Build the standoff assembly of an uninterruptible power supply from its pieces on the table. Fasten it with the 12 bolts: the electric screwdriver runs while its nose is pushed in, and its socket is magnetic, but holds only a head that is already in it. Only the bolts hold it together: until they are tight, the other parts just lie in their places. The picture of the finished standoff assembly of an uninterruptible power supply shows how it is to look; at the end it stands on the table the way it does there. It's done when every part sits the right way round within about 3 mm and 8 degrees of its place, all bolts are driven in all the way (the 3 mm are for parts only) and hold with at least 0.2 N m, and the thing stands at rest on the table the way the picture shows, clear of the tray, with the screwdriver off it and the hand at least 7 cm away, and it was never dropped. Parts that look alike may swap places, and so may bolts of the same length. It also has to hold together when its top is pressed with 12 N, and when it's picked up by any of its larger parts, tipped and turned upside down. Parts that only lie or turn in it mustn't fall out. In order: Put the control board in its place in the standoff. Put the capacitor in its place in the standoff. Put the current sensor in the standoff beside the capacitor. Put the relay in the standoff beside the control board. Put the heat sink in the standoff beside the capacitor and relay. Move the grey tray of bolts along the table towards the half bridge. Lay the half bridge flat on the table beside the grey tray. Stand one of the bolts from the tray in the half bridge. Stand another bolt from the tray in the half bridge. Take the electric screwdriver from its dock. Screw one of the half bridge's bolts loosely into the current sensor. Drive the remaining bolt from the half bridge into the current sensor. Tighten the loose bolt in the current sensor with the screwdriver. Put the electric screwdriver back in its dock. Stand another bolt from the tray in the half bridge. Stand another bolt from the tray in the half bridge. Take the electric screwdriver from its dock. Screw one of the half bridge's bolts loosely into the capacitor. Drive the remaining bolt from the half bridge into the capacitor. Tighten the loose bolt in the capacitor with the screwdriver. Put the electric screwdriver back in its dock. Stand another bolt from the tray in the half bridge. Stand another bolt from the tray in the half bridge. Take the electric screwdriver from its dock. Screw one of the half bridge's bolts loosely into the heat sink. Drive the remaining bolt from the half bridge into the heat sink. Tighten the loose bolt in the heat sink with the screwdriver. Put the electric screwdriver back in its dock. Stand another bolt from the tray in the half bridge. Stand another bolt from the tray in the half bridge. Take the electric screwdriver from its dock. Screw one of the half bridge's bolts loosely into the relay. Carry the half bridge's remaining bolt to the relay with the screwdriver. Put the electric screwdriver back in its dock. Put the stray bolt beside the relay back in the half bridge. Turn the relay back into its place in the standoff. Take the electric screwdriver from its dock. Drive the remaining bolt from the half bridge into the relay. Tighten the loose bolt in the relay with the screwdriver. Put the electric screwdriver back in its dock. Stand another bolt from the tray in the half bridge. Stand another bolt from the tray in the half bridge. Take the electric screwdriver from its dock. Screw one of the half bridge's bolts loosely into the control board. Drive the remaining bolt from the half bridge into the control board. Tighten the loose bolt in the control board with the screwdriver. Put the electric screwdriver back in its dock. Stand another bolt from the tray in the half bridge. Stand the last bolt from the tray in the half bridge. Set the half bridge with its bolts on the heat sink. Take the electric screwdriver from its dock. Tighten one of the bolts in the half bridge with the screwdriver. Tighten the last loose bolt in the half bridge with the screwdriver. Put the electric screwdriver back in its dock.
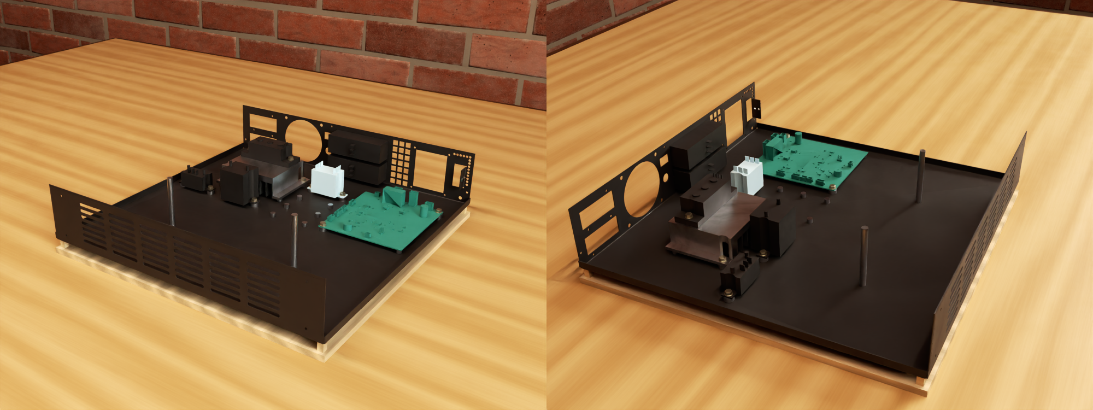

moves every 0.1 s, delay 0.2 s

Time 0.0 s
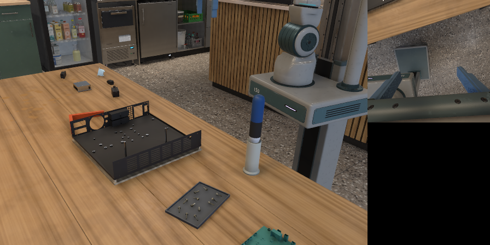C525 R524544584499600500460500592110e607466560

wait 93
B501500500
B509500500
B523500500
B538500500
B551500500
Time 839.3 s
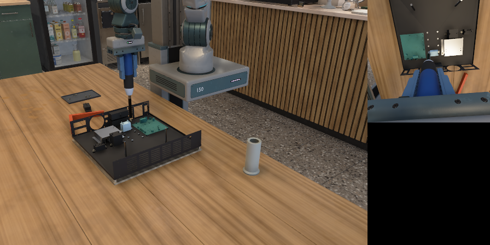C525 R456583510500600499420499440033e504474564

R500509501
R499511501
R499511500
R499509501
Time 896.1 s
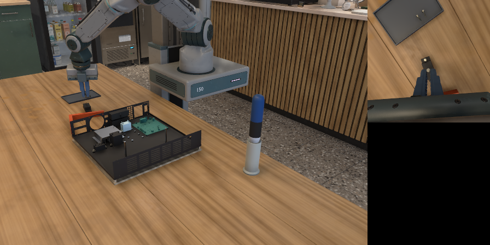C525 R405620563493597524598503518006e477516523

R505514487512488505500
R503514493
R501510498e503512495
hold
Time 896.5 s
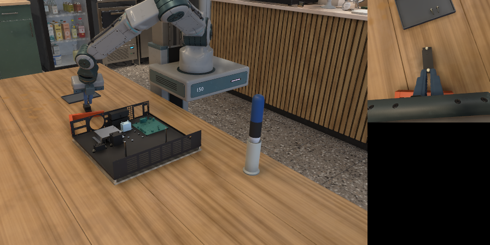C525 R408625556478588542591503542006e492527511

R500501500
hold
hold
hold
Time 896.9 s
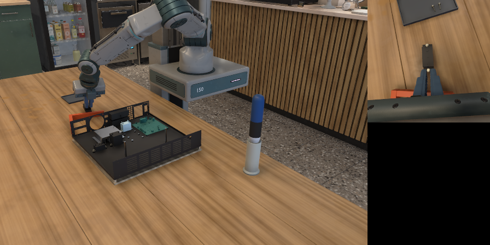C525 R408628555477587543590503543006e493530510

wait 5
R500501500
R500504501501501498500
R499508501502502497500
R499509501502502496500
R499507501
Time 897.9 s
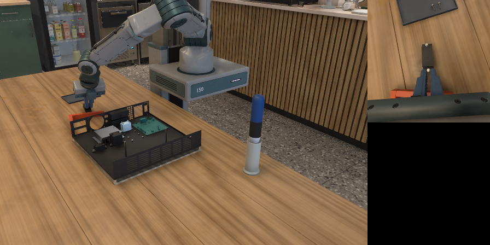C525 R408628555478587543590502543006e493531510

R499505501
R500504501
hold
hold
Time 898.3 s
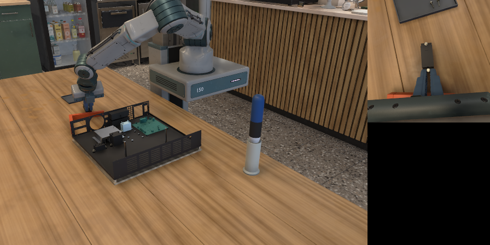C525 R408631556482587545591498541006e490534509

R500502501
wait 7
R500501500
R500500500
R500499500
R500498500
hold
hold
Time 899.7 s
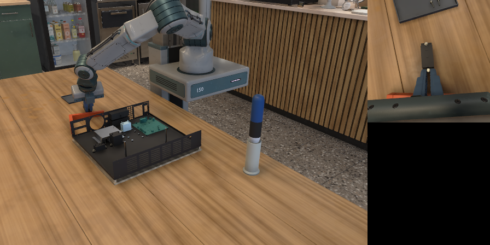C525 R407632556482587545591498541006e490534509

hold
R500501500
R500503500
R500503500
hold
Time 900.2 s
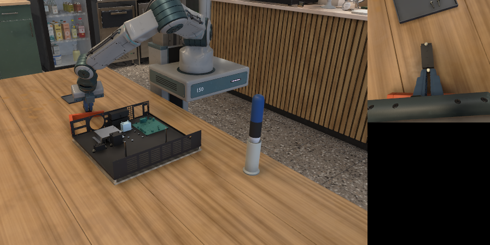C525 R407631556482587545591498541006e490534509

R500501500
hold
hold
hold
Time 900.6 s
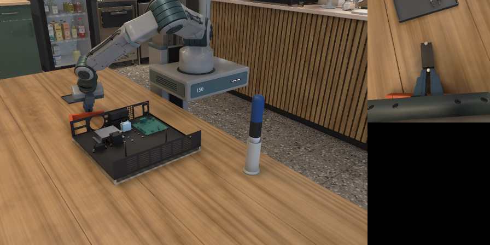C525 R407632556482587545591498541006e490534509

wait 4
R500501500
R500502500
R500502500
hold
hold
hold
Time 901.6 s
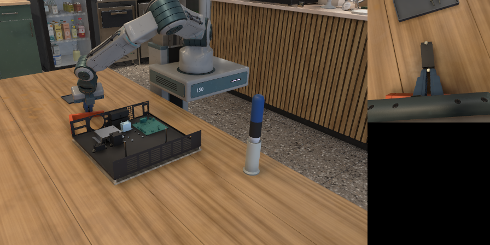C525 R407633555482587545591498541006e490535509

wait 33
R501500500500500499514
R501500500500500499506
R500500500500500500500
hold
R500498500
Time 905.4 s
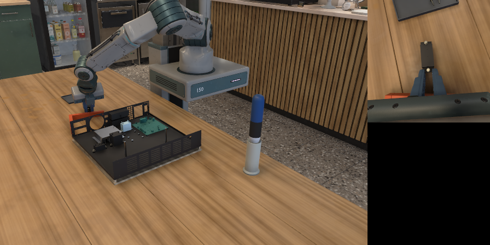C525 R408633555482588545591497541012e489535509

R501493498
R503485495
R508474491499497500504
R514465487499494499500
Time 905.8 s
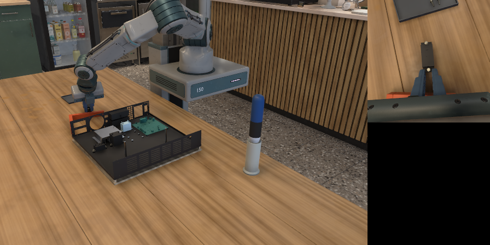C525 R408631555482588545591498541012e490534509

R520458483498491499500
R524455480498489499503
R526453479498488499500
R527453479498487498503
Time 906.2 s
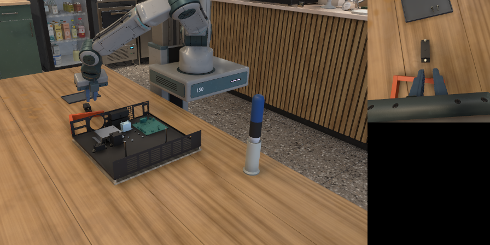C525 R414616549478589541587498550019e499523511

R526453479498487498500
R525454479498488498504e540470522
R526454479498488498500
R528456479499487498500
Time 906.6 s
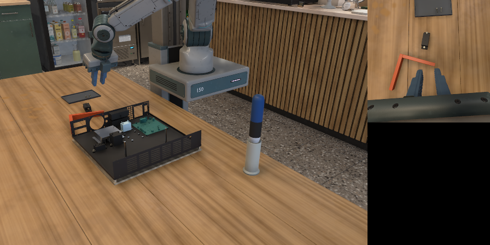C525 R425597541473590533576498565026e517507519

R531460478498486498500
R534467476498485497505
R537476473498484496500
R540484470498482496500
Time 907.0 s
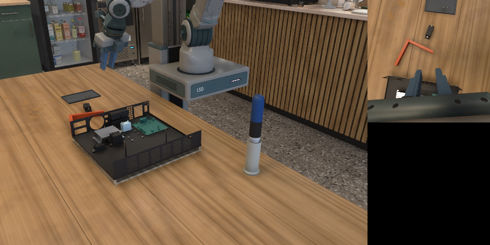C525 R437580532470592525562499578031e533496530

R544493467498480496500
R547498465498479496504
R548501464498479496500
R548501463498478495500e515493521
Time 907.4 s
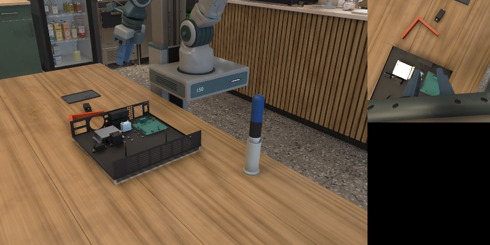C525 R454574520470594515540498592035e544488544

R548501464499478495500
R548501464499478495504
R548501465499479495500
R548501466500479494500
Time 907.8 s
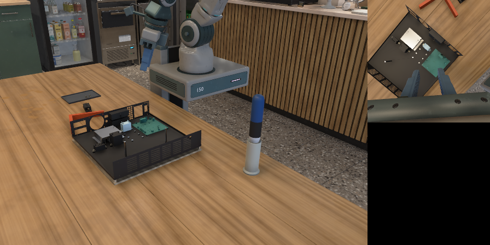C525 R473574505473596504510498600039e551485553

R548502465500478494500
R548501464500478495504
R549500464501478495500
R549500464501479495500
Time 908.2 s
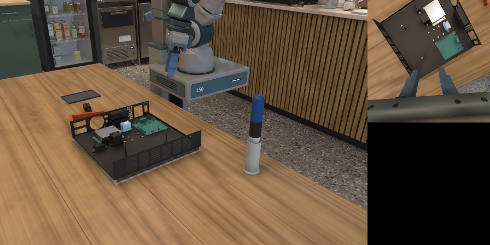C525 R493575490480598497479499598043e552483557

R549501465502479495500
R548500467502479495507e505509488
R548498467502478495500
R548496466502478495505
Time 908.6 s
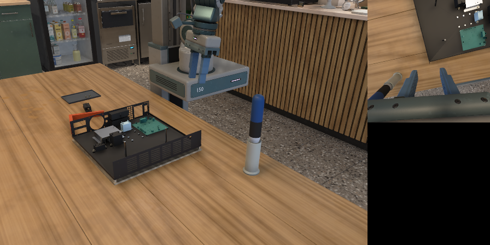C525 R513575476488599494451499587050e553485555

R547494466503479496500
R547493467503479496505
R548494467503479496500
R544495470503480497500
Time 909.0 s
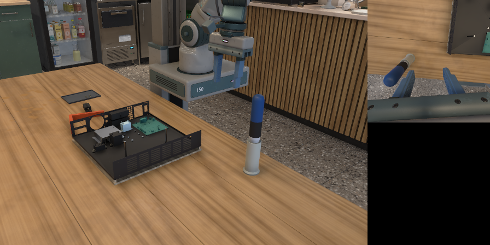C525 R532573462495600496427499568060e555490548

R534497477502485498500e505520480
R522498486501490498500
R510499494
R502500498500499499505
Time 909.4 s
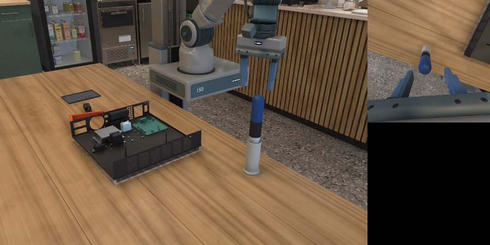C525 R548571451499600499412500548060e556498539

hold
R500500500500500500497
hold
hold
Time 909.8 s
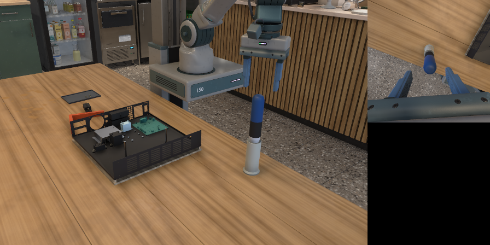C525 R550571450500600499411500546065e556500537

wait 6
R500504500
R499510501500500500495
R499520501
R499528501500500500494
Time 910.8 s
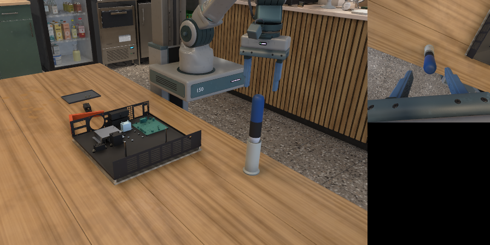C525 R550571450500600499411500546062e556500537

R499533501
R500535501500500500495
R500534502
R500533501
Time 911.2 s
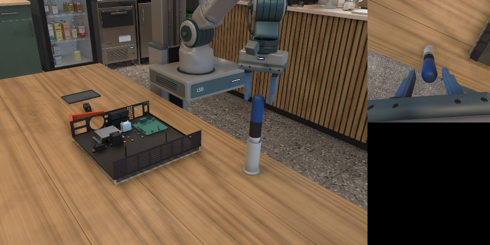C525 R549582451500600499411500546052e558502536

R500526501
R500519501
R500510500
R499505500499500500503
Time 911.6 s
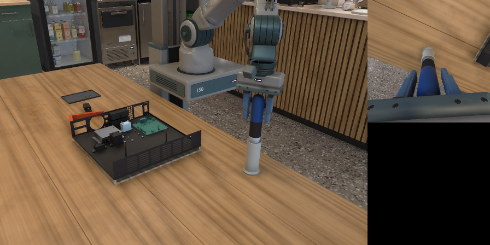C525 R549595451500600499411500546047e559506533

hold
R500502500500500500495
hold
hold
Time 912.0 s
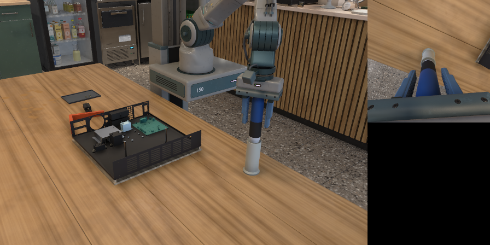C525 R549597451500600498411501546050e559506533

hold
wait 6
R500502501501500500460
R500502501501500500460
R500502500500500500464
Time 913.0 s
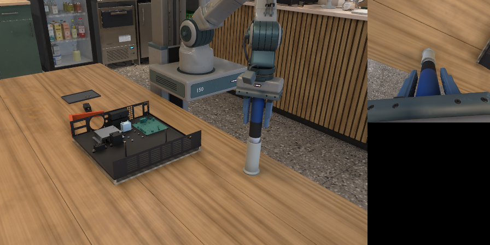C525 R549597451500600498411501545045e559506532

hold
R499501500
R499498500
R499492500
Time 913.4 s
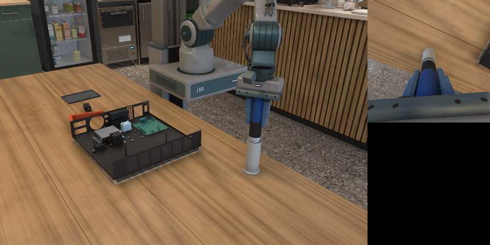C525 R550597451500600498411501545032e559506532

R499482501e502495505
R499473501
R500468500
R500467499
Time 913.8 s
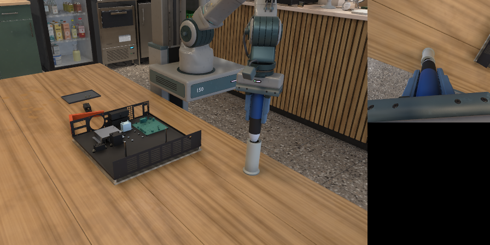C525 R549593451500600499411501546032e559506533

R500467500
R501469501
R500468501
R499469501
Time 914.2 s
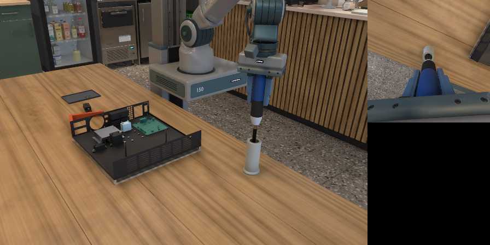C525 R549580451500600499411501545032e558501536

R497470501500501500500
R494475503
R486481509500503500500
R478487516500504500500
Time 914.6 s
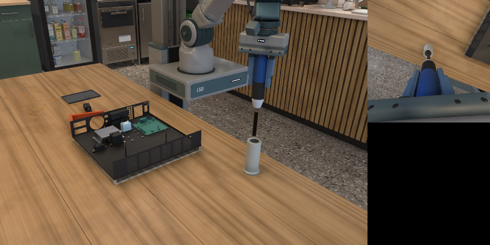C525 R549568452500600499411501546032e556498538

R468494524500506500500e493483517
R460500528500507500500
R456503531500508500500
R454503532501509500500
